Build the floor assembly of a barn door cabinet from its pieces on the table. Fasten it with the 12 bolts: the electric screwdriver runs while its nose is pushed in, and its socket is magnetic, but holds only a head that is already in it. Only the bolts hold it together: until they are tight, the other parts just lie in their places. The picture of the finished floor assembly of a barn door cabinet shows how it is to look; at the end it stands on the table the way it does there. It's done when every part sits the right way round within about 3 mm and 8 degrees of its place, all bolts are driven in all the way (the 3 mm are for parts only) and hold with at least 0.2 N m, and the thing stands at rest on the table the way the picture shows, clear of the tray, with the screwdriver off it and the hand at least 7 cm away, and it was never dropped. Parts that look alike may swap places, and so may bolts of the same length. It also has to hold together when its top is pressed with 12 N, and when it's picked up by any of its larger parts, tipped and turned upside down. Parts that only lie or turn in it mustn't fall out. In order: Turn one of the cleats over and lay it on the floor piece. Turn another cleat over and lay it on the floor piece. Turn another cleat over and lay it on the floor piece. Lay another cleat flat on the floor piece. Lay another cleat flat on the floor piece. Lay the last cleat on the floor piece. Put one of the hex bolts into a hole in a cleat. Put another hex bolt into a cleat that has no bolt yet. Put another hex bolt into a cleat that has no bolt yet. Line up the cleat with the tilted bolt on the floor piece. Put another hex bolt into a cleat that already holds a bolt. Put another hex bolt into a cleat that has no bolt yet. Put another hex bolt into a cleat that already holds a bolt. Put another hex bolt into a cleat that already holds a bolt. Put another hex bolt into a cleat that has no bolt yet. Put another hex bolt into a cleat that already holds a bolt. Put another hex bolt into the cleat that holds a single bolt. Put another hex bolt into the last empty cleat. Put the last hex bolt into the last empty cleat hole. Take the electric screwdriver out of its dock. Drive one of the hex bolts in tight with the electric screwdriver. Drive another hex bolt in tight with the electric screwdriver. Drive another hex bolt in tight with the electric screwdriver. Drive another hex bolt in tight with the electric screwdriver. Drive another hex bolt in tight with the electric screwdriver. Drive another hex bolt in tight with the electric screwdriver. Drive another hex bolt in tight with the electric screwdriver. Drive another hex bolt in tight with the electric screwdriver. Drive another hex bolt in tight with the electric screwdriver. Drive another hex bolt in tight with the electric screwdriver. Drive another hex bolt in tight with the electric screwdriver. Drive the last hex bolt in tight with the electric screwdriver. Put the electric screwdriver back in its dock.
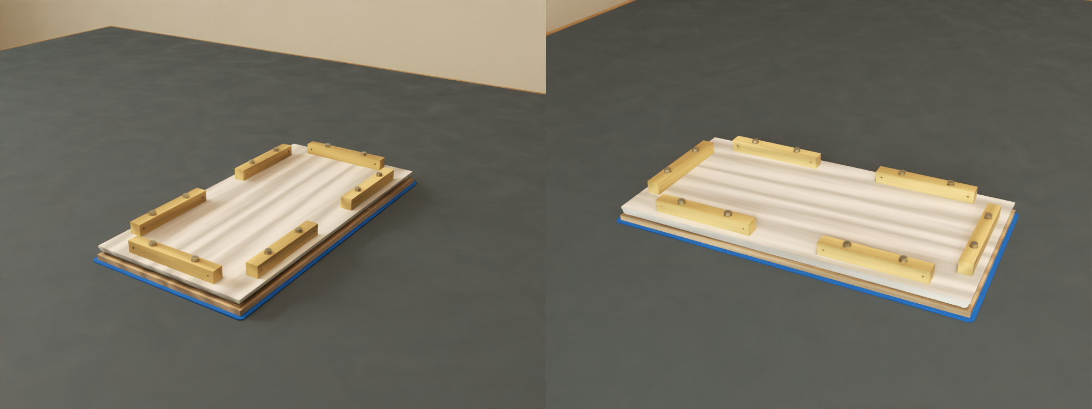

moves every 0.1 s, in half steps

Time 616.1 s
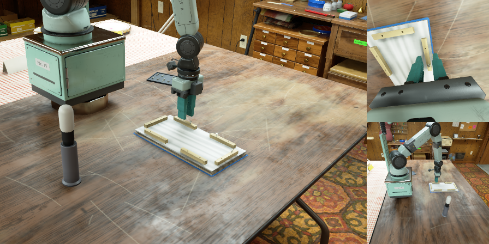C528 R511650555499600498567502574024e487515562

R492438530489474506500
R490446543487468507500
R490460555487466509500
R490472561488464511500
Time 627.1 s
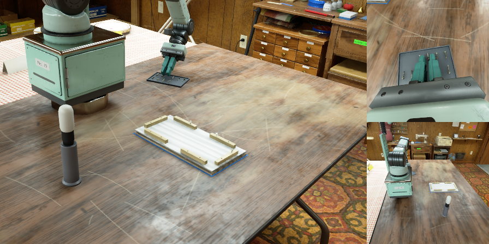C528 R492655653471564429407500537011e482555650

R491512475
R493516487
R497514495
R500510498
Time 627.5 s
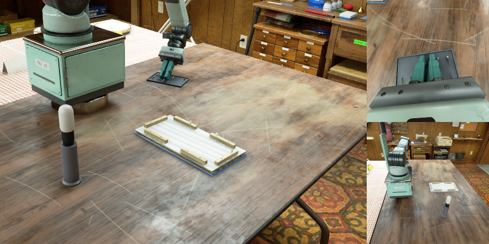C528 R491658650471564429407500538011e483555649

hold
hold
R498502500500500500489
hold
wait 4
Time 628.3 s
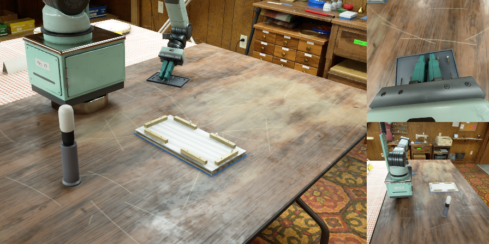C528 R491658650471564429407500538011e483555649

hold
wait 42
R500500500
R500482500502500500500
R502460498
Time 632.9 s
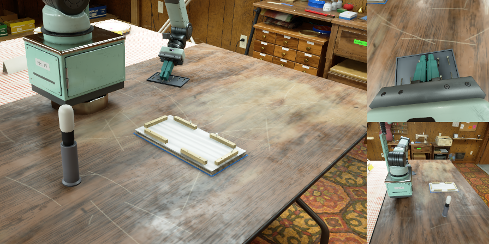C528 R491657650471564429407500537006e483554649

R503444493509504496500
R503438483517510495500
R508434466525514493500
R512440447529516490500
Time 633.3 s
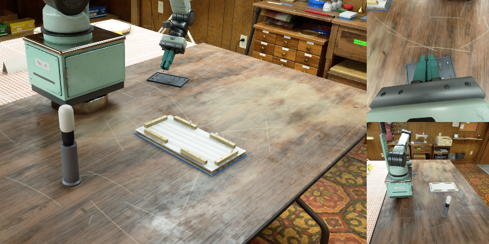C528 R492645646470573438409499542006e484536641

R521454431530518488500
R529470419530518486500
R534486414530518486500
R534496412529518484500
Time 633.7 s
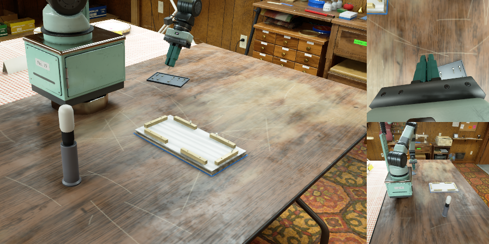C528 R497638630472587460415497553006e486518621

R533504408529518482500
R527508411527516480500
R523506408526518478500
R517502411524518477500
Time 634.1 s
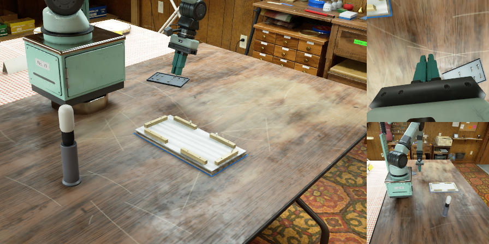C528 R503639611480596481422496563006e486509602

R512504408524518475500
R511506410524516475500
R507508413524514475500
R504508416523514473500
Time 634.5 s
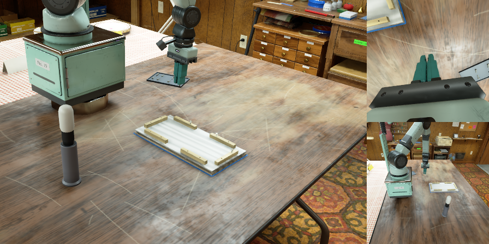C528 R506640593497600500430498571006e483504582

R500508416521516471500
R496508417519516472500
R496510417519516472500
R497512423519514472500
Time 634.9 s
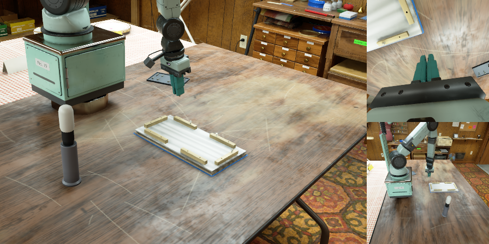C528 R505642575518598513438500579006e478505561

R498514427519512470500
R499516431517512472500
R499524441514510477500
R499530451511508482500
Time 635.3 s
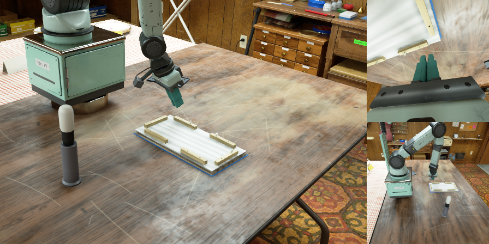C528 R505646561537590522445502584006e470513538

R498532470506506489500
R501530484503502495500
R501520494
hold
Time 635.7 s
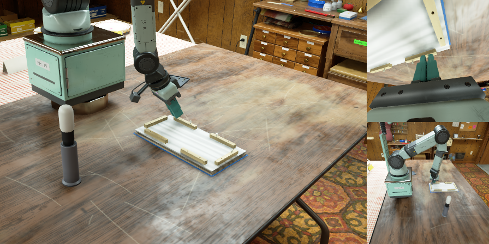C528 R505651557542587525447502585006e469520530

hold
hold
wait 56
R502500502
R502502502
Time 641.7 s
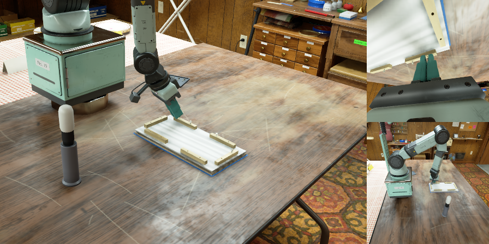C528 R505651557542587524447502585006e470520531

R502504500
R502506498
R500506498
R500504500
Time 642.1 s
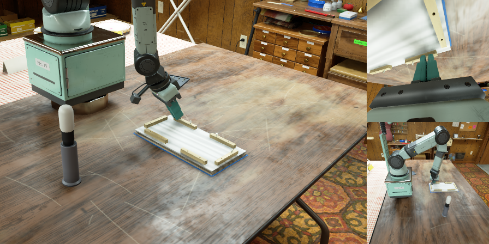C528 R505652557542587524447502585006e470521530

hold
R500502500
hold
hold
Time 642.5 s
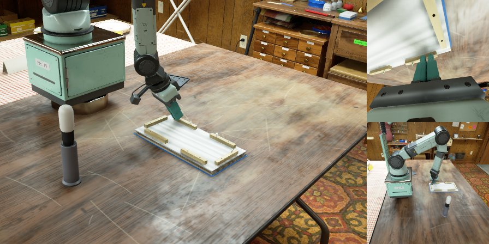C528 R505653557542587524447502585006e471521530

R500504500
R500506500
R500508500
R500506502500500500515
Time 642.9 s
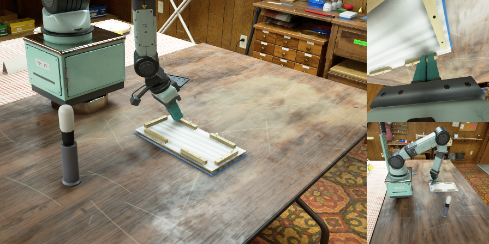C528 R505654556542587524447502585006e471522530

R500504502500500500508
R500502500
hold
hold
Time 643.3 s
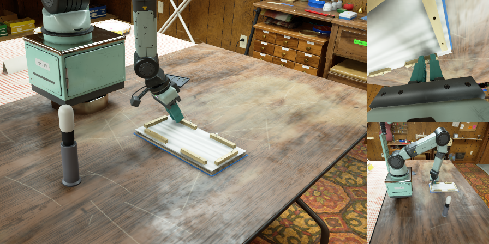C528 R505655557542587524447502585014e472523530

hold
hold
hold
hold
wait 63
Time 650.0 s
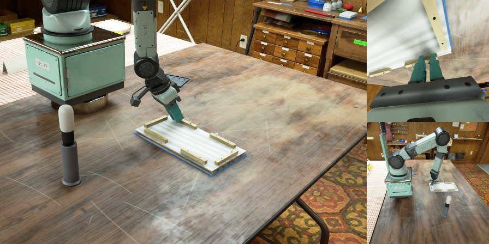C528 R505655557542587524447502585014e472523530

R500496500
R500480502
R501458506
R502438518499496506500
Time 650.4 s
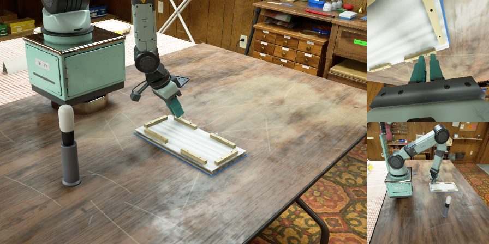C528 R505649557542588524447502585014e469519531

R501430535498490513500
R502436563497484517500
R505450587498482519500
R506470603500480518500
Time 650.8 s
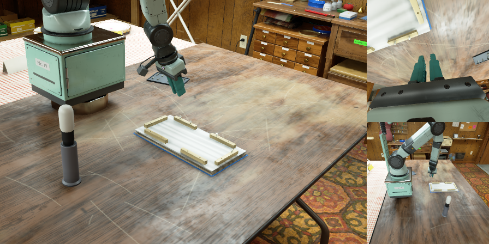C528 R506637572528592526438496578014e465507540

R505486609503480518500
R504494613505480513500
R504496615506480511503
R498496613505482507500
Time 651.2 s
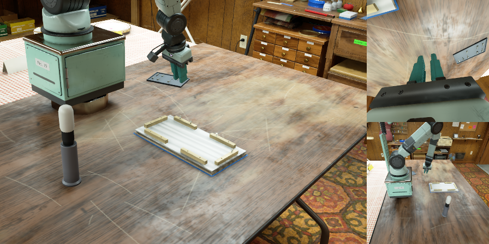C528 R507635593516593532429489570017e473506549

R491496612507482505494
R486498615511482502500
R485502619512482500500
R484500615511484496500
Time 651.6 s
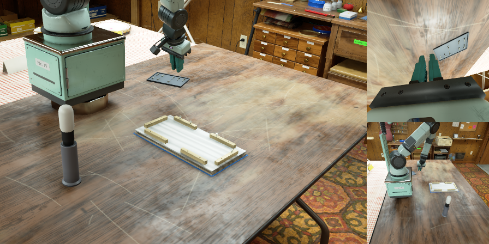C528 R504635619510591540420483558011e481508562

R482496616513484491500
R474498615514484487500
R467502611513484485500
R462512607515486483500
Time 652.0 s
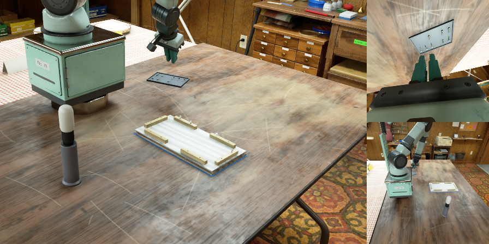C528 R498635643512586549413486547011e486508583

R464522607517486480500
R464542597516488477500
R471560579513490475500
R478570551512494477500
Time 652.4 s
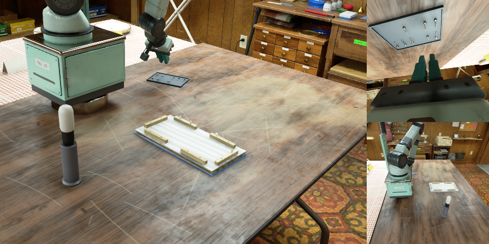C528 R491645661521578559408496538011e491518608

R489568529509496484500
R496556511504498491500
R501540504e514546520
R502522500
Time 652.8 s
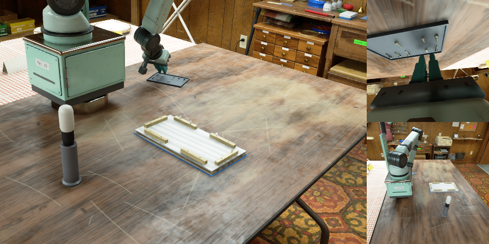C528 R490655664525575562407500537011e496532616

hold
hold
hold
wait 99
R498504500
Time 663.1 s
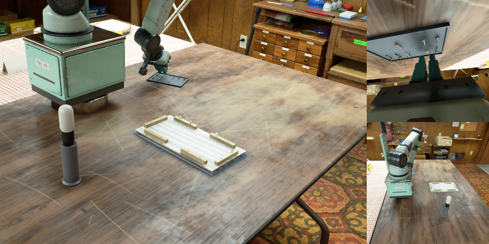C528 R491656664525575562407500537011e496533617

R498512500
R498516500
R500512500
R500506500
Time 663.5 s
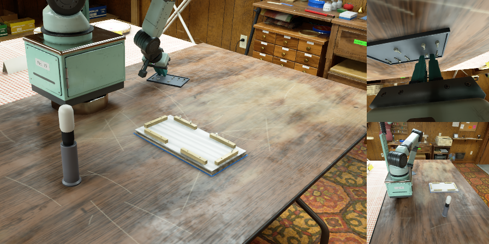C528 R490658664525575562407500537011e497536617

hold
hold
R500500500502500500489
hold
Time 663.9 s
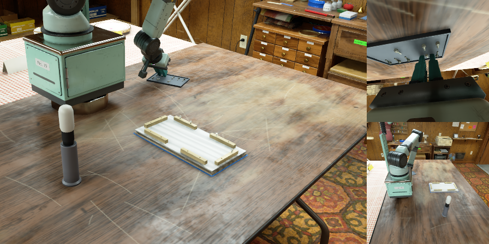C528 R490658664525574562407500537011e497536617

R500500500500500500500
hold
hold
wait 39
R500492500
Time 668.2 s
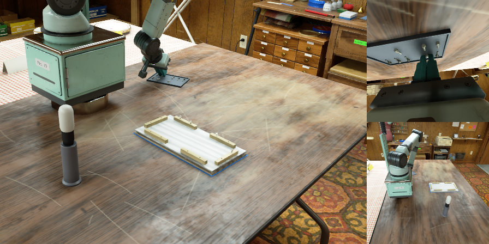C528 R490658664525574562407500537006e497536617

R500474498
R501452496496500503500
R504436491491502508500
R510424480486502513500
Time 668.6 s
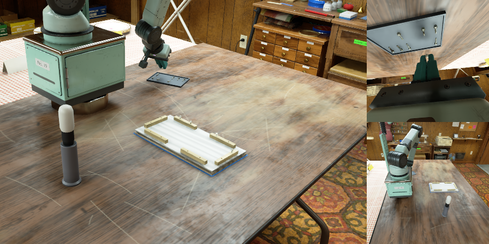C528 R491648662523577559407498538006e493526615

R514420458481504516500
R518428435477504519500
R522448414474504522500
R527470401472506524500
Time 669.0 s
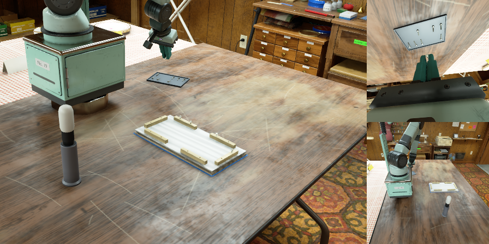C528 R495635648513589545409492541006e483506601

R527488389472506524500
R527502387474506522500
R530510384472506522500
R529512386471506520500
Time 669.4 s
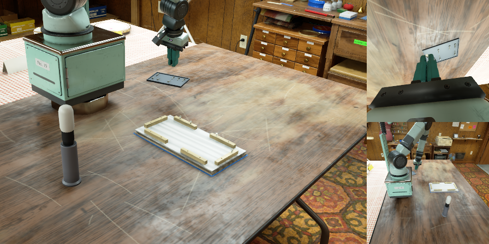C528 R500635628502596529413488547006e483505580

R523512387471506520500
R517510389471506520500
R513512389469508520500
R508514386469508518500
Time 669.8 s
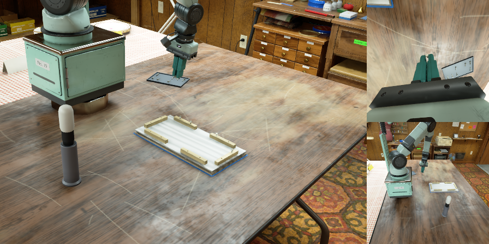C528 R504637604488599509417485554006e483507572

R498514384469506518500
R487514380467506519500
R481512381467506519500
R474510387467506519500
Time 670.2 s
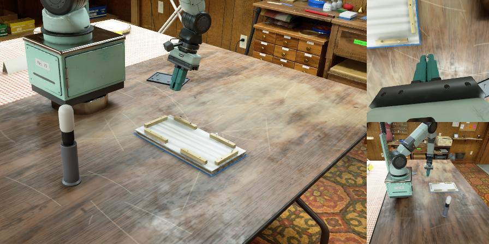C528 R501640577473595485422488562006e485510570

R468510390469506516500
R465512395469506516500
R463516393467506517500
R464518399466504515500
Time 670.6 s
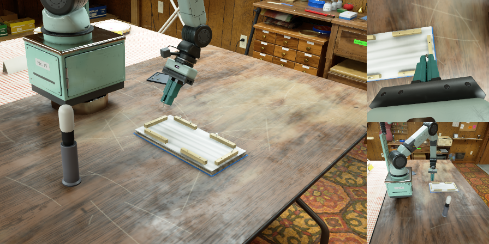C528 R495642557462587468426492567006e489514571

R465518403468504512500
R467522413474504511500
R472528428481502508500
R481530455491500504500
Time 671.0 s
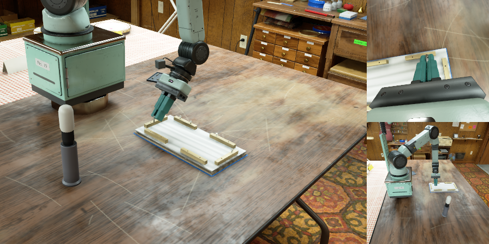C528 R488648538455576454428500570006e494523571

R489530478
R495524493498500500500e511524492
R498514498
hold
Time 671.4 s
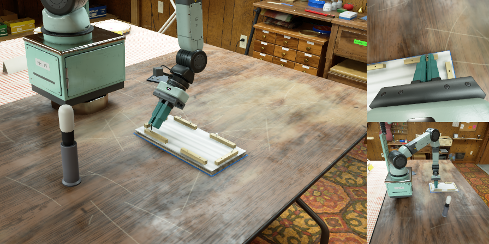C528 R487652536454575453428500570006e497528570

hold
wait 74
R498502502
R498504502
R498506502
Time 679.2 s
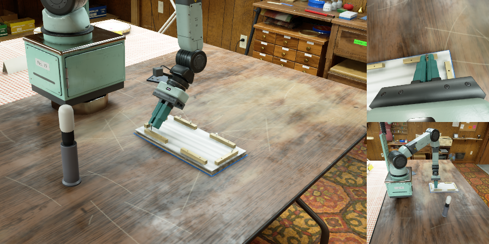C528 R486652536454575453428500570006e497528570

R500506500
hold
R502502498
hold
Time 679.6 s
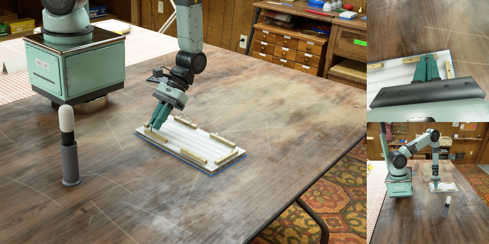C528 R486653536454575453428500570006e497529570

R500502500
hold
R498504500
R498506500
R498510500
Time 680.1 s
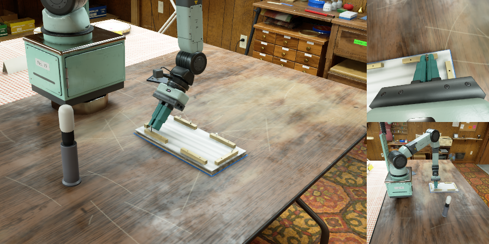C528 R486653536454575452428500570006e497529570

R500500500
hold
hold
hold
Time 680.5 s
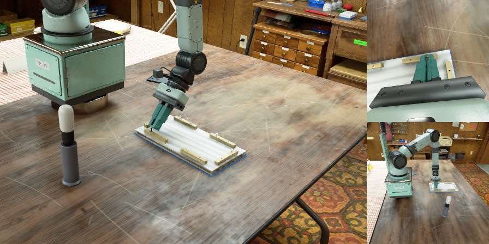C528 R486653536454575453428500570006e497529570

hold
hold
hold
hold
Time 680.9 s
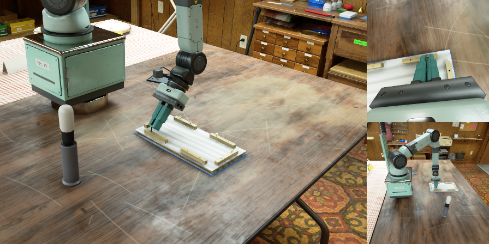C528 R486653536454575453428500570006e497529570

hold
hold
hold
hold
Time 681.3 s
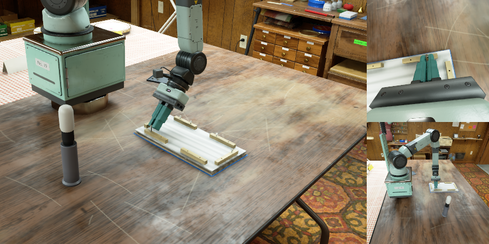C528 R486653536454575453428500570006e497529570

hold
hold
hold
hold
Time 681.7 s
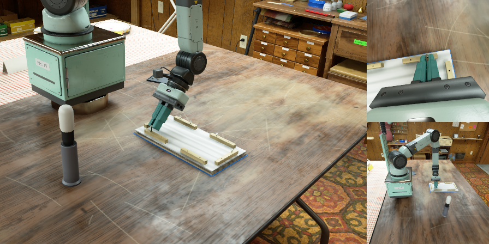C528 R486653536454575453428500570006e497529570

hold
hold
hold
hold
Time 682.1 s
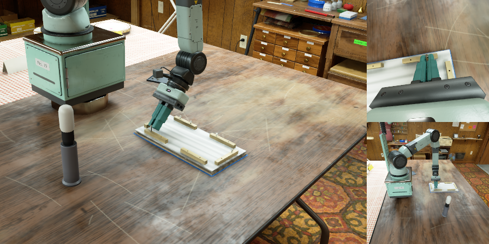C528 R486653536454575453428500570006e497529570

hold
hold
hold
hold
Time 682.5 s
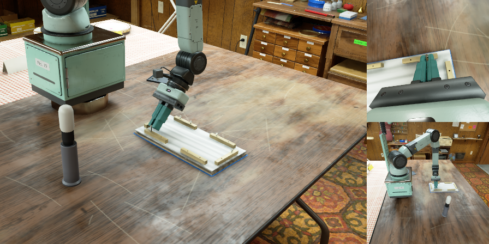C528 R486653536454575453428500570006e497529570

hold
hold
hold
hold
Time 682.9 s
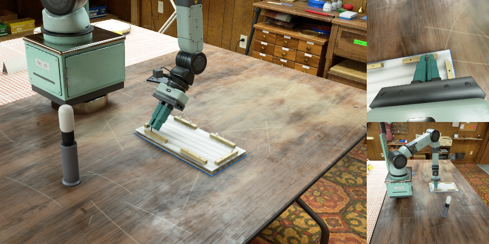C528 R486653536454575453428500570006e497529570

hold
hold
hold
hold
